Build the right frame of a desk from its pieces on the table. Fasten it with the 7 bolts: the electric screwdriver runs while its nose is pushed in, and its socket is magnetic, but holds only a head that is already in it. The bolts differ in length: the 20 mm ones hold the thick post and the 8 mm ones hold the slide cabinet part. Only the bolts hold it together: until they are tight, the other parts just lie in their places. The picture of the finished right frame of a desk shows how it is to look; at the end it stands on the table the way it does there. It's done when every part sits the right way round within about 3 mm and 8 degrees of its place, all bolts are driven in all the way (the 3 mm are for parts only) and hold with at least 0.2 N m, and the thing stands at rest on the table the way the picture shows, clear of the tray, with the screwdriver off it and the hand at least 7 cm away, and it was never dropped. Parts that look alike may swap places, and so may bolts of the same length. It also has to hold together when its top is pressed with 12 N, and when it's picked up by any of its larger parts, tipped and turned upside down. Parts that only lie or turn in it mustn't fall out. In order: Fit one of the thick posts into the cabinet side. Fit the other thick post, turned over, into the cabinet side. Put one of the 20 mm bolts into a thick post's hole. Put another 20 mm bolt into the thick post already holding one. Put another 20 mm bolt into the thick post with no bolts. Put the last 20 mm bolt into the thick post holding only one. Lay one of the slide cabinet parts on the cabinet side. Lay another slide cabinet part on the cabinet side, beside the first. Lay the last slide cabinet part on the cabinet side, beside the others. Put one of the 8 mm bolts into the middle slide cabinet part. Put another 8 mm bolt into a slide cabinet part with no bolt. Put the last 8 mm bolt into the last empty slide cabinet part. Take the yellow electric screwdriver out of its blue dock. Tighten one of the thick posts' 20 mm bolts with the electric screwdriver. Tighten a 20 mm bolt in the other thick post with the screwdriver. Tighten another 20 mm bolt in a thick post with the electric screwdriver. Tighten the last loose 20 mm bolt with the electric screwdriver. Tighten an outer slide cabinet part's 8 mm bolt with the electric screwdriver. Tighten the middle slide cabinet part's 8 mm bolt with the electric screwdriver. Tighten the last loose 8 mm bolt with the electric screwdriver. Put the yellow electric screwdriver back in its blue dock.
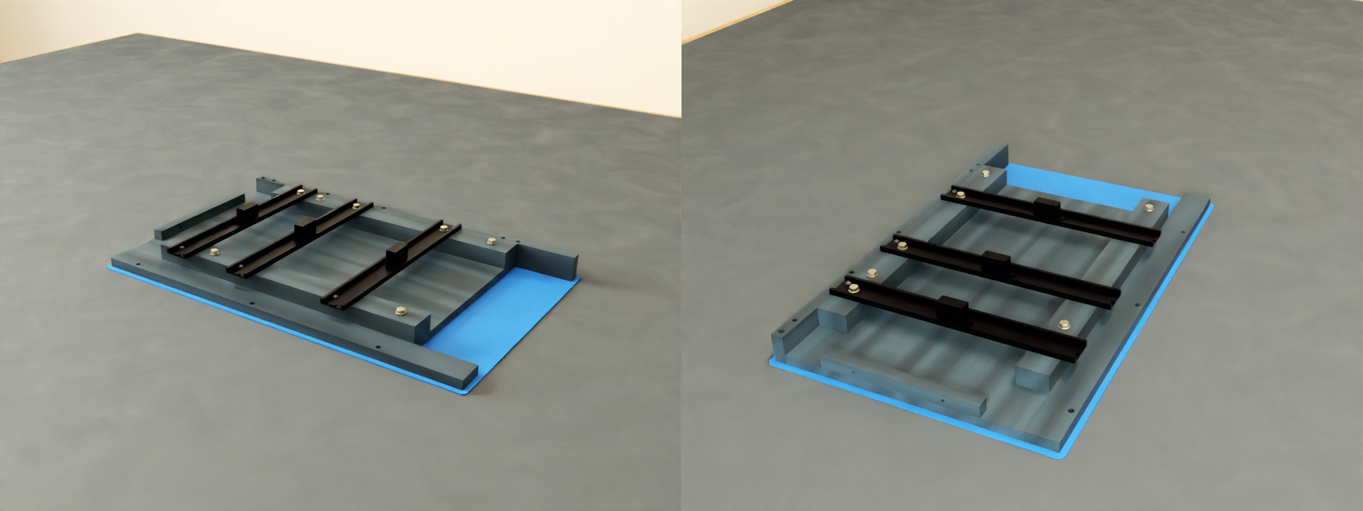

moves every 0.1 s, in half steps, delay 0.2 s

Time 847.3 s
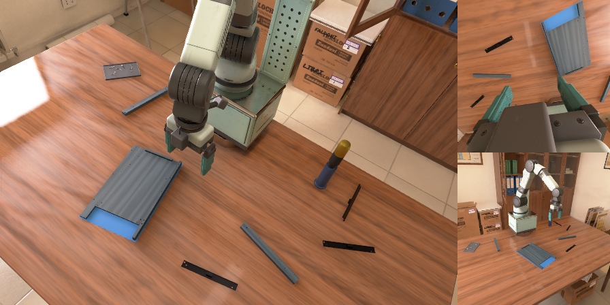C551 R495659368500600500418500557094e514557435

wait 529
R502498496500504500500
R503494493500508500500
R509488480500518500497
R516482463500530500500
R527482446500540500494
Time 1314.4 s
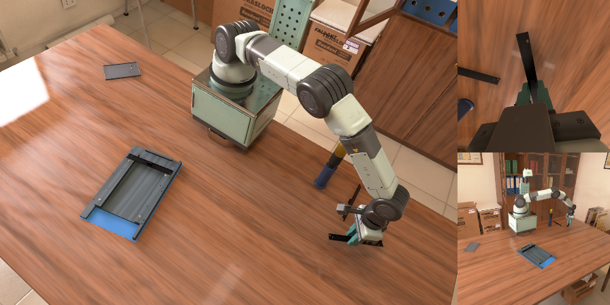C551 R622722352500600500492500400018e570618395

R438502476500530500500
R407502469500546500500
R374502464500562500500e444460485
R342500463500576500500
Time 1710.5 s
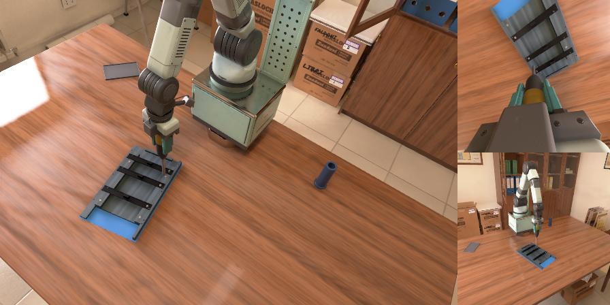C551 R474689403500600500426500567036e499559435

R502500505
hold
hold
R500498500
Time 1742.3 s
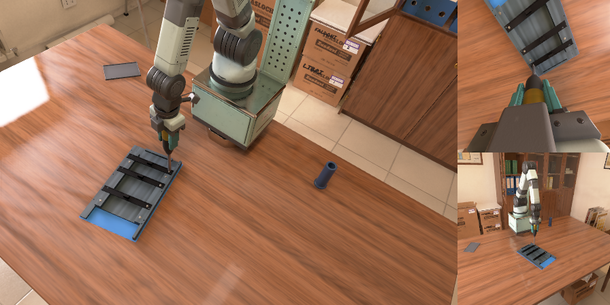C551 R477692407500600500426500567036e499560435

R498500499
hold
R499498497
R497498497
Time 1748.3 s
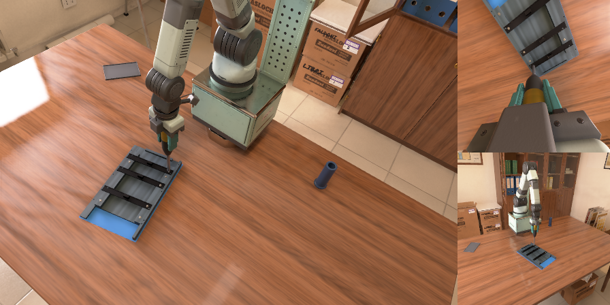C551 R477692407500600501426499567036e499560434

R504500495
hold
hold
R498500499
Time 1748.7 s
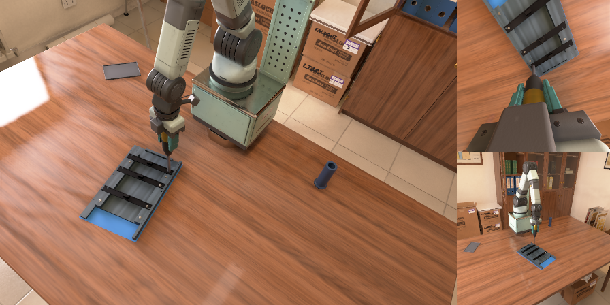C551 R477693406500600501426500567036e499560434

R496500500
hold
R495500502
R497500503
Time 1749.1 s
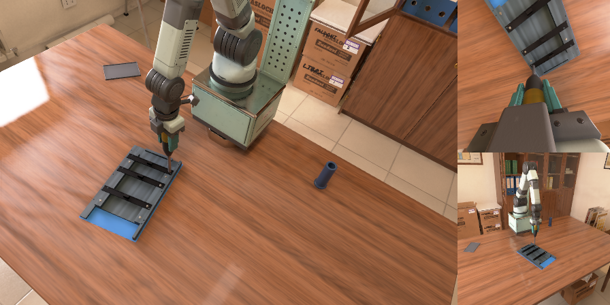C551 R477692406501600500426500567036e498560434

R498500506
R500500504
R502500501
hold
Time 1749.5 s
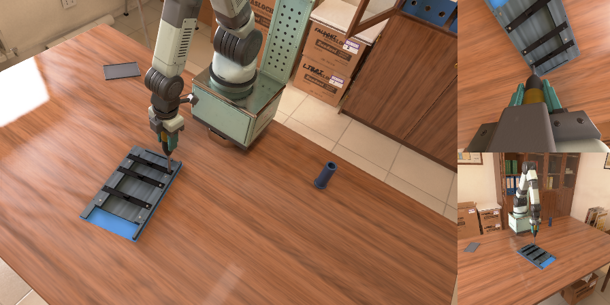C551 R477692407501600500426501567036e498560435

R499500497
R498500499
hold
hold
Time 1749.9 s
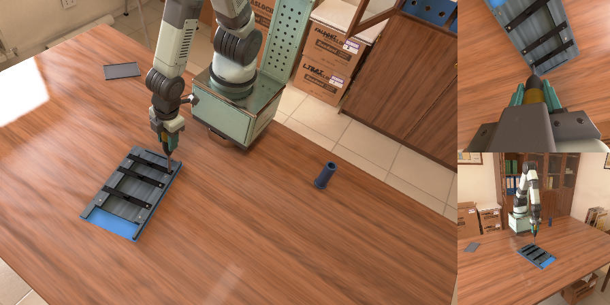C551 R477692407501600500426500567036e498560434

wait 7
R498502499
R498504499
hold
R500504500
R500504500
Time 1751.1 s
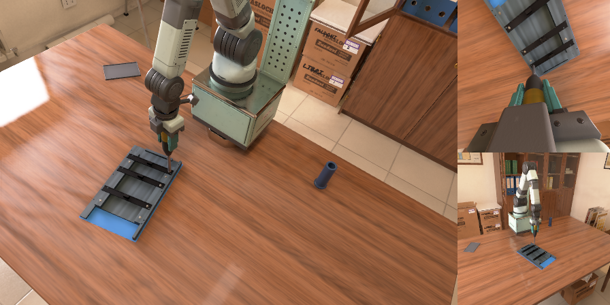C551 R477693407501600500426500567036e498560434

hold
R498506499
hold
hold
hold
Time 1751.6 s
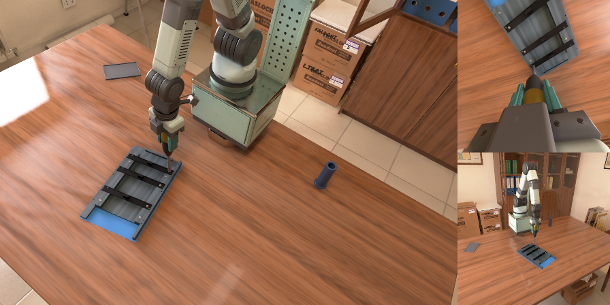C551 R477693407501600501426500567036e497561434

hold
R500506500
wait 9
R500502500
R500500500
R500496500
R500492500
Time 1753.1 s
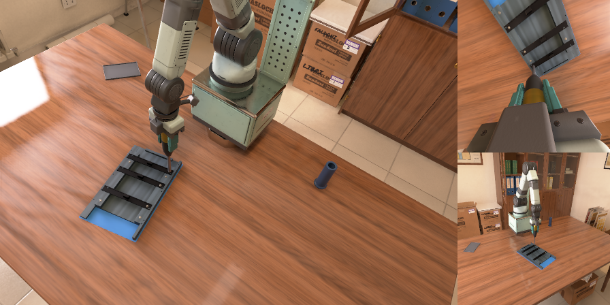C551 R477693407501600500426500567036e498560434

R498488499
R495486496
R491486490
R491490490
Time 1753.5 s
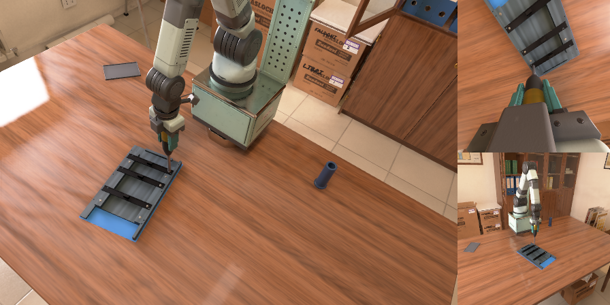C551 R477691406500600500426500567036e499559435

R494494493
R496496498
hold
hold
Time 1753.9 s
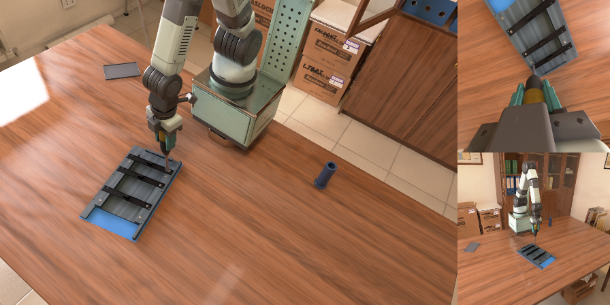C551 R475690405500600500426500567036e499559435

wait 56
R502498501
R503500503
R507500505
R509502508
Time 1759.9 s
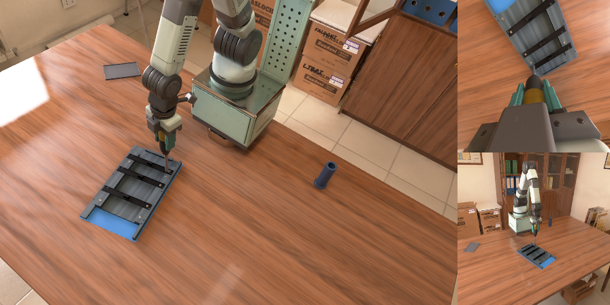C551 R475690405500600500426500567036e499559435

R511504509
R508504508
R503504503
hold
